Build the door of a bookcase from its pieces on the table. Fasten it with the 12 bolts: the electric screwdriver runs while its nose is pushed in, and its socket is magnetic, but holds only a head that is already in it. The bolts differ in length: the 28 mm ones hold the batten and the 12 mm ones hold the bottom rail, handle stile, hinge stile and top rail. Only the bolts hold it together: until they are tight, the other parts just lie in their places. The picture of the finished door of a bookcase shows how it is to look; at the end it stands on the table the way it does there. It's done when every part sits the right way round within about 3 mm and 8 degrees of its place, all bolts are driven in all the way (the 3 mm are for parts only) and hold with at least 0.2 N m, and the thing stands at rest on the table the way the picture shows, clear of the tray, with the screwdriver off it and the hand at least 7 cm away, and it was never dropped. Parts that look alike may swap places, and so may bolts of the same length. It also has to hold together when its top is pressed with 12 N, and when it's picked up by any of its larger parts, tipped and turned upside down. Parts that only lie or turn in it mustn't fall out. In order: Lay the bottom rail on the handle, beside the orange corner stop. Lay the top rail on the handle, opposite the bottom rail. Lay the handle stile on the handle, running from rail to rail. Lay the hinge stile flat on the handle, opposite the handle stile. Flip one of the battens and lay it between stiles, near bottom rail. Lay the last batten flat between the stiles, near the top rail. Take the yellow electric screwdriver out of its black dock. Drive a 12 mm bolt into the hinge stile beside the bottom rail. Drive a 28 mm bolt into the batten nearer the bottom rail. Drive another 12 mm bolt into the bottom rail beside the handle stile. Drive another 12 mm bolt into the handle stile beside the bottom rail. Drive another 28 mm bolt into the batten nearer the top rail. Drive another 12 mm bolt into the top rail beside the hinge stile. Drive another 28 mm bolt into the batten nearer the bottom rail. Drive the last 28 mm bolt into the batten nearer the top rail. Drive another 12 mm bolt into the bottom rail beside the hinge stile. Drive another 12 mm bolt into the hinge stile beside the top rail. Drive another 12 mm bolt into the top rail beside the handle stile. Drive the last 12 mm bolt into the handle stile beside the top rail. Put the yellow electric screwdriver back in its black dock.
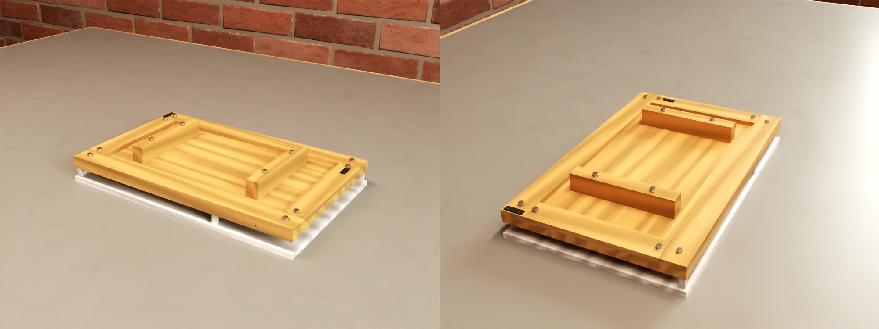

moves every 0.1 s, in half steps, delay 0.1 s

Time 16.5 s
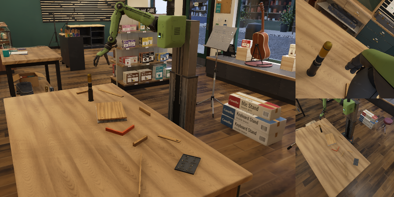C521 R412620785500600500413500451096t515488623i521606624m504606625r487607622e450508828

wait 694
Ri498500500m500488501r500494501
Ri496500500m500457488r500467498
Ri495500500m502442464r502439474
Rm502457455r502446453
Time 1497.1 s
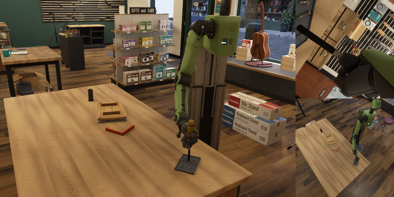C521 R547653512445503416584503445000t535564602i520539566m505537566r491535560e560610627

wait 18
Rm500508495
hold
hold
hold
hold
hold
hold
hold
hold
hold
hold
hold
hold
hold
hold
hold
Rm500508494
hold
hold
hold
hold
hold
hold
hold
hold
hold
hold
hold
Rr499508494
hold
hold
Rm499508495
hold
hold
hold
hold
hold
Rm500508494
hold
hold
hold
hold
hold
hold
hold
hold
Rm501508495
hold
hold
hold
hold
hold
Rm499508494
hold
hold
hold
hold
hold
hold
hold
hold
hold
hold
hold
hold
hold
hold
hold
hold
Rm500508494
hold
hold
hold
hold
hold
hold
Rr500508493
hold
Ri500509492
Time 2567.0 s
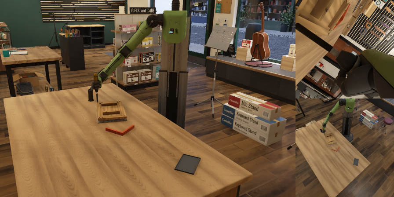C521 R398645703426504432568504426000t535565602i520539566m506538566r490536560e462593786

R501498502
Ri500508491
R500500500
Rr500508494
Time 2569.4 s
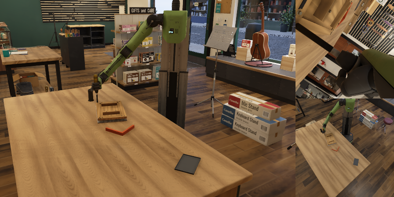C521 R398647703424505435565504424000t535565602i520539566m506538566r490536560e463594784

R501504502
hold
R501506502i501508491
hold
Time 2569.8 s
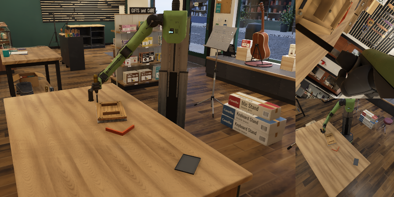C521 R398647703424505435565503424000t535565602i520539566m506538566r490536560e463594784

hold
Rm499508494
hold
R500506500
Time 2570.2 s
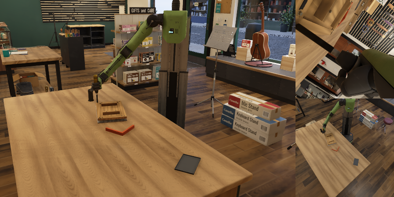C521 R398647703424505435565503424000t535565602i520539566m506538566r490536560e463594784

hold
R501506502
hold
R499506503499502503500i501508492
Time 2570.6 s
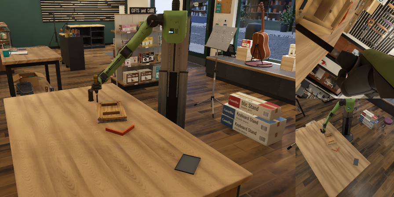C521 R398647703424505435565504424000t535565602i520539566m505538566r490536560e463594784

hold
hold
R500506500m500508494
hold
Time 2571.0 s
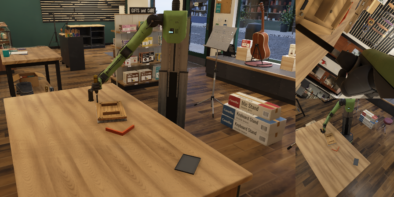C521 R398647703424505435565503424000t535565602i520539566m505538566r490536560e463594783

hold
Rr499507493
R501506502m501508495
hold
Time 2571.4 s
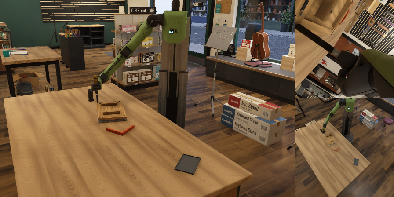C521 R398648703424505436565504424000t535565602i520539566m505538566r490536560e463594783

hold
hold
Rr499508494
R500506500
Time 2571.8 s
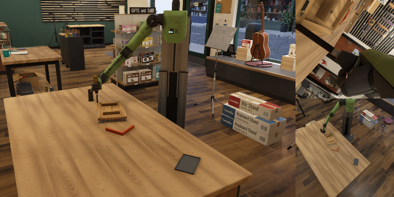C521 R398648703424505436565504424000t535565602i520539566m506538566r490536559e463594783

hold
Rm499508494
hold
R499506503r500508494
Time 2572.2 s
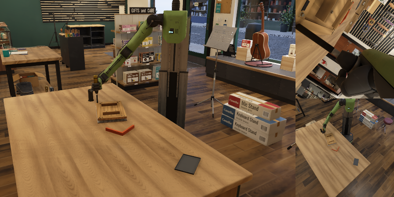C521 R398648703424505436564504424000t535565602i520539566m506538566r490536559e463594783

hold
R500506500
R500506500
R500506500499502503500
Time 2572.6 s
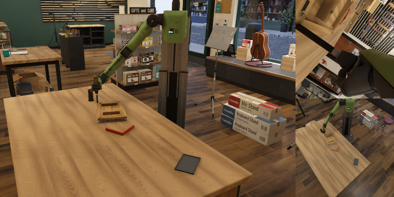C521 R397648703423505436564503424000t535565602i520539566m505538566r490536559e463594783

hold
R501506502
R501506502
hold
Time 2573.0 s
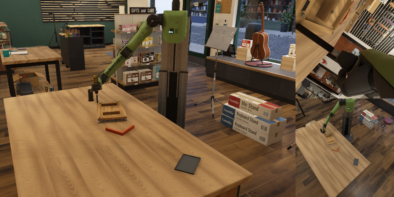C521 R397648703423505436564504423000t535565602i520539566m505538566r490536560e463594783

hold
R501506502m501508495
hold
hold
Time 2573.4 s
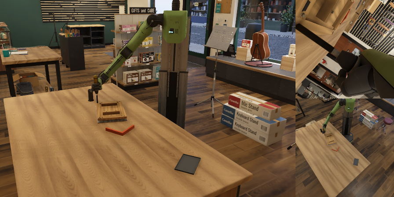C521 R397648703423505436564504423000t535565602i520539566m505538566r490536560e463594783

R500508500
R498508501
hold
Rm499508494
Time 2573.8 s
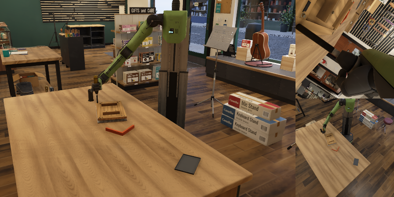C521 R398648703423505436564504423000t535565602i520539566m506538566r490536560e463595782

R500508500
hold
hold
hold
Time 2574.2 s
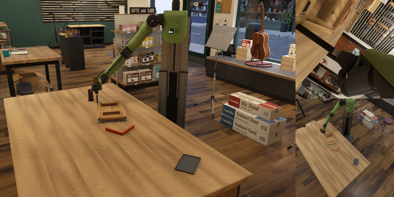C521 R397649703423505436564504423000t535565602i520539566m505538566r490536560e463595782

hold
Ri501508491
hold
Rr499507493
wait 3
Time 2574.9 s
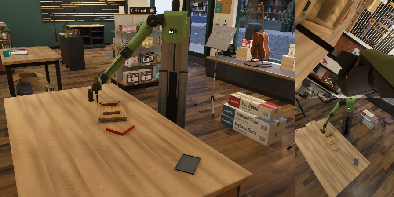C521 R398649703423505436564504423000t535565602i520539566m505538566r490536559e463595782

Rm501508494
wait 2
Rm500508494r499508494
hold
R501502502
R501500502498498501500
R501498502
R504496500502498504500
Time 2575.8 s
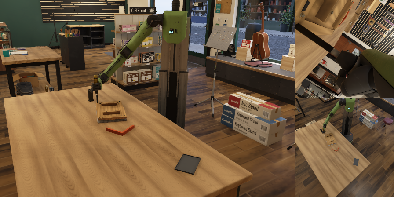C521 R398648703424505436565503424000t535565602i520539566m506538566r490536559e463594783

R514496492507496512500r500508494
R524496484513496521500
R527498480518496523500m499508494
R527498480518498523500
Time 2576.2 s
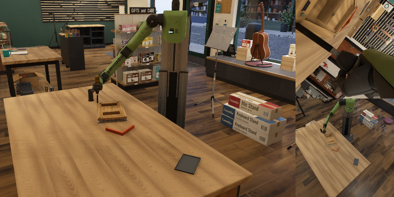C521 R401647701425502434566515426000t535565602i520539566m506538566r491536559e463594787

R525500481517498521500
R524502484515498520500
R524502484515500520500
R522502485515500520500
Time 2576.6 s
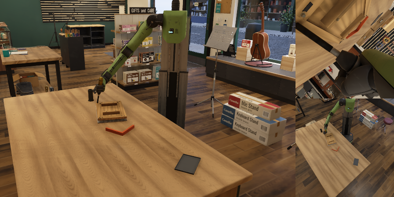C521 R405647697425498434562533429000t535565602i520539566m505538565r491536559e464595791

R520504485514500518500m500508495
R517502489512500514500
R512492493508498510500i500508492
R507484497504496505500
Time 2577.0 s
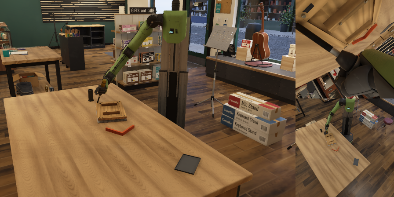C521 R409648694425496434557547432000t535565602i520539566m505538566r491536559e466596791

R503476501502496499500
R503472507502496495500
R508474519504494488500r499508495
R510482529503494481500
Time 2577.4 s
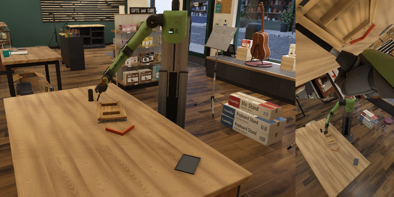C521 R410644695427497432559547434000t535565602i520539566m505538566r491536559e464594795

R510490530502494480500
R509492522501496482500
R507494512
Ri501508491m500508494
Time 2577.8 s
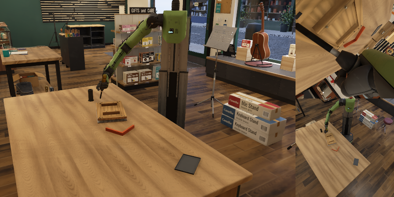C521 R412642700429507430566540437000t535565602i520539566m505538566r490536560e460588801

Rr499508494
hold
hold
R501498502
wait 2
Rr499507493
hold
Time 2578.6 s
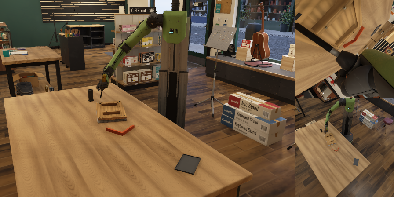C521 R412642700429507430567540437000t535565602i520539566m505538566r490536560e460587802

Ri501508491
hold
hold
Rr500508494
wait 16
Rr499508495
hold
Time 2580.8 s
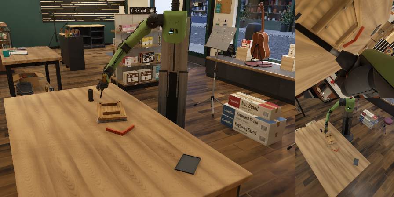C521 R412642700429507430567540437000t535565602i520539566m505538566r491536559e460587802

hold
hold
hold
hold
hold
Rr499508494
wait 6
Rm501508494
hold
hold
Rm500508494
hold
hold
hold
Rm499508494
hold
Rr499507493
hold
hold
Rr500508494
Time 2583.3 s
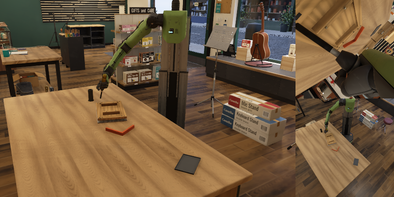C521 R412642700429507430567540437000t535565602i520539566m505538566r490536559e460587802

hold
hold
hold
Rm500508494
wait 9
Rr499508495
Ri501508492
hold
hold
hold
Rm500508495
hold
hold
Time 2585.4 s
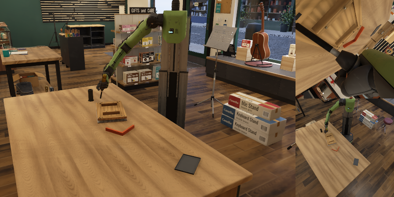C521 R412642700429507430567540437000t535565602i520539566m505538566r490536560e460587802

hold
Rm500508494
hold
Ri501508491
hold
Rr499507494
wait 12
Ri500508491
hold
Rr500508493
hold
hold
Rm500508494
hold
Ri501508491
Rr499508494
hold
hold
hold
hold
hold
hold
hold
hold
hold
Rm499508494
hold
hold
hold
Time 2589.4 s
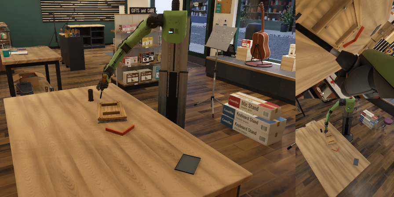C521 R412642700429507430567540437000t535565602i520539566m505538566r490536559e460587802

hold
hold
hold
Rm500508494r499508495
hold
Ri501508491
hold
hold
hold
Rm501508495
hold
hold
hold
hold
Rr499508494
Rm499508494
hold
hold
Rr500508494
hold
hold
hold
Rm500508494
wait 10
Rr499507493
hold
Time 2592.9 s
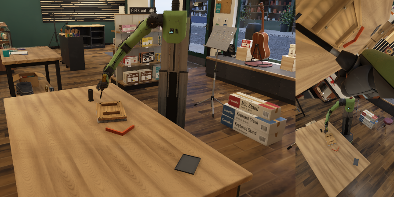C521 R412642700429507430567540437000t535565602i520539566m505538566r491536560e460587802

Ri501508492
hold
Rr499508494
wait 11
Rm501508495r499508495
hold
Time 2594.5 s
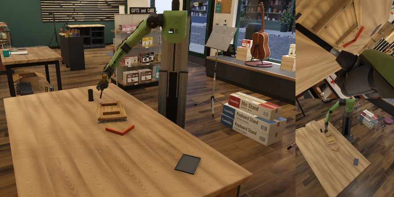C521 R412642700429507430567540437000t535565602i520539566m505538566r490536559e460587802

hold
hold
R499498503m500508494 B500500495
R489502511503500497500 B500500482
R471508529505502496500m499508494r500508494 B500500464
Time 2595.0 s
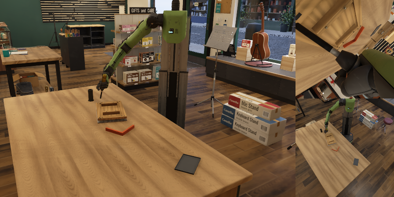C521 R411642700429507430566540437000t535565602i520539566m506538566r490536560e460587802

R453516549505504496500i500508491 B500500448
R447516561505506496500 B500500437
R457514559503506497500 B500500432
R473510544 B500500431
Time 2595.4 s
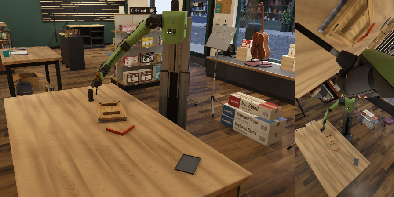C521 R393646730419511442557540429000t535565602i520539566m505538566r491536560e459585817

B500500438
R507496491 B500500449
R517488463500498500500 B500500465
R527482439499496503500 B500500483
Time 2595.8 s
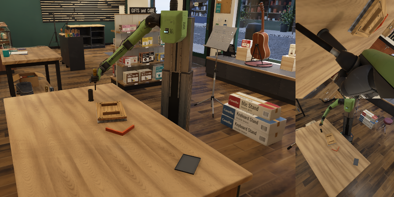C521 R383647768410511459542540419000t535565602i520539566m505538566r491536560e466584834

R534478425499496503500i501508491
R535478432499496503500
R527484456499496503500r499507493
R516492481
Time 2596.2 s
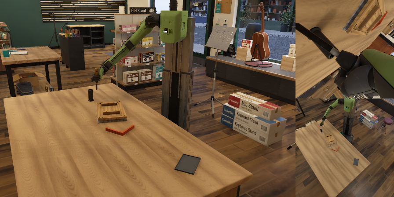C521 R388643760409509459541540418000t535565602i520539566m505538566r491536560e469587837

R507496495
hold
hold
Rr499508494
